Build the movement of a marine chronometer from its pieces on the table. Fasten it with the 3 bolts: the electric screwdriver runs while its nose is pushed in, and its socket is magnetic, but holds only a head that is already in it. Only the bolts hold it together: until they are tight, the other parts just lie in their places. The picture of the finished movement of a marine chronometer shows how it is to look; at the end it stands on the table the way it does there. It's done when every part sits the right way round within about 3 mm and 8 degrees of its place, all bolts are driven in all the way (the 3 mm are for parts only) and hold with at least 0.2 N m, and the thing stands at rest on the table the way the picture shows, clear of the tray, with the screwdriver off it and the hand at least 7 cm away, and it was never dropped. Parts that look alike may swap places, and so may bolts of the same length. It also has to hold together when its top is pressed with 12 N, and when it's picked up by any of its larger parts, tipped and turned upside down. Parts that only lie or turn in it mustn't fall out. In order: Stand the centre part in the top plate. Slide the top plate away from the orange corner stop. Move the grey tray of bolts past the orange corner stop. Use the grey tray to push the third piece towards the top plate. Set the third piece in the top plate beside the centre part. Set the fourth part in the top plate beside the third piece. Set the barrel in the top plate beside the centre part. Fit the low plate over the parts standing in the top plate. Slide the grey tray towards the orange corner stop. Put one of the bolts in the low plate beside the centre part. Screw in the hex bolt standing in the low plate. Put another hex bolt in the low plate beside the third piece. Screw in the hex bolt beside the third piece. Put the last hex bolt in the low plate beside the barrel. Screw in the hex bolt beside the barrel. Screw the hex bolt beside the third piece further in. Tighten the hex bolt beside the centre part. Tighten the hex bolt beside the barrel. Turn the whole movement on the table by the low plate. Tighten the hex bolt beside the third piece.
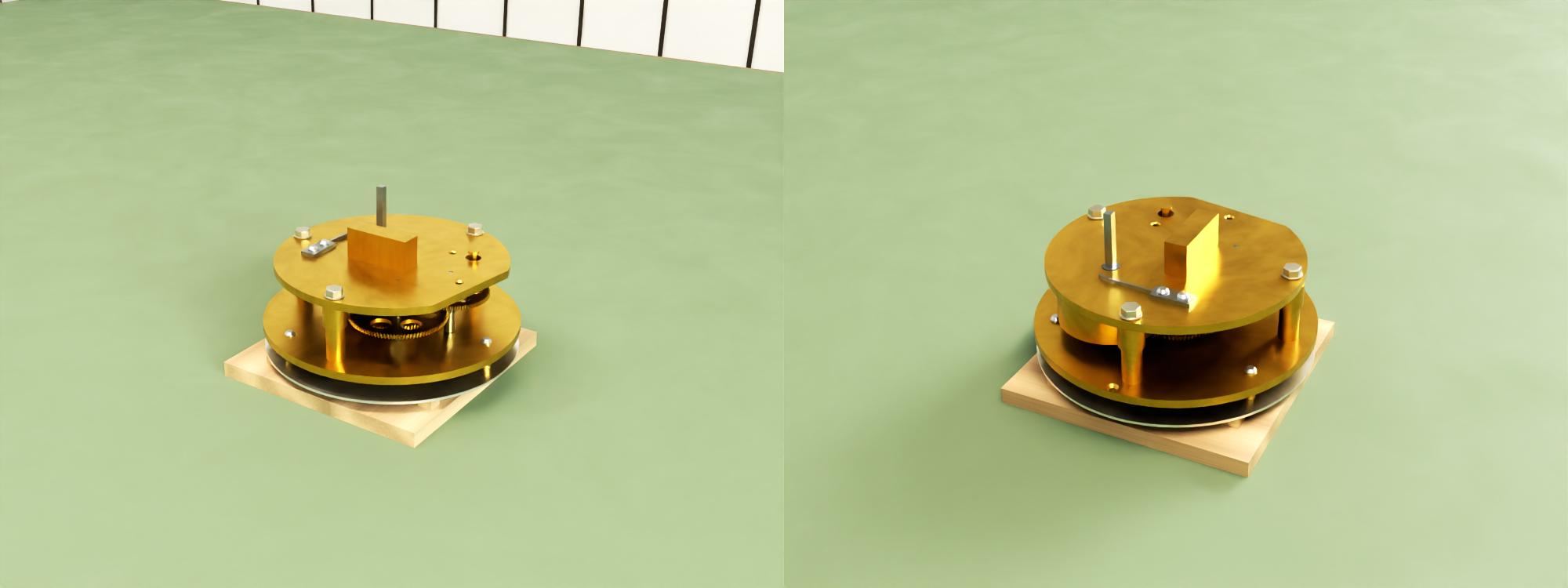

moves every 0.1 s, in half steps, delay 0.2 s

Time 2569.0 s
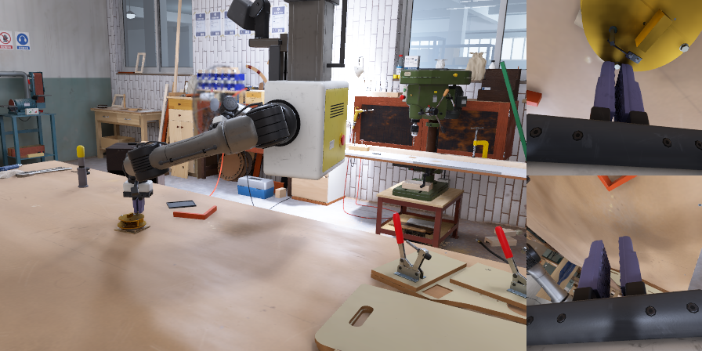C513 R454575728485579440556557560014e542563753 L386628659497600502401497515005e416566581

L511500491500608500500
L508500490500606500500
L504500488500606500500e494488490
L502500487500606500500
L499500487500608500500
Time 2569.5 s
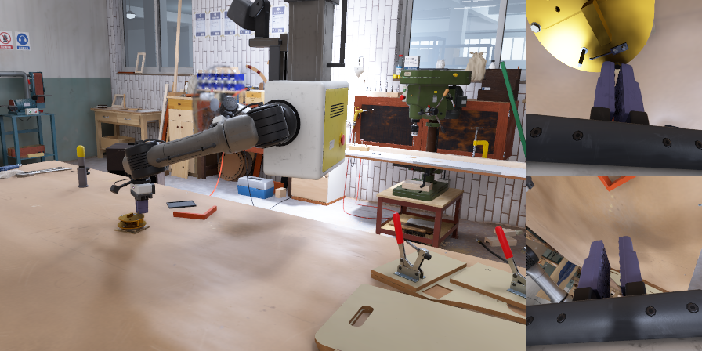C513 R454575728485579440556557560014e542563753 L392629657500600504458497591005e415564578

L496500486500608500500
L494500487500606500500e494488490
L491500489500592500500
L491500493501570502514
L493500497501542502505
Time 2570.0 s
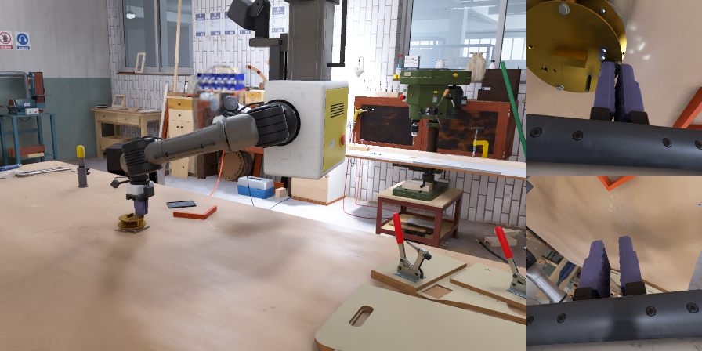C513 R454575728485579440556557560014e542563753 L394628651503600502551497586005e413562575

hold
L495502499498504501500
L493502497498500501497
hold
hold
